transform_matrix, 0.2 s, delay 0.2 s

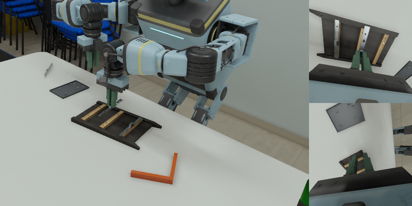R 408 -183 927, 0 0 -100, -99 11 0, 19. L 478 -2 849, 1 -3 -100, 18 -98 3, 7. Base. Camera 1208 744 1461, -69 -52 -50, -63 77 8
right matrix: -0.112 -0.994 -0.002 0.408 -0.994 0.112 -0.002 -0.183 0.002 0.002 -1.000 0.927; gripper: 0.019
left matrix: 0.984 0.177 0.011 0.478 0.177 -0.984 -0.033 -0.002 0.005 0.034 -0.999 0.849; gripper: 0.007
base: 0.000 0.000 0.000

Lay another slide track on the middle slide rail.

right matrix: 0.396 -0.918 -0.002 0.405 -0.918 -0.396 -0.002 -0.215 0.001 0.003 -1.000 0.914
left matrix: 0.984 0.176 0.007 0.478 0.176 -0.984 -0.014 0.000 0.005 0.015 -1.000 0.834; gripper: 0.000
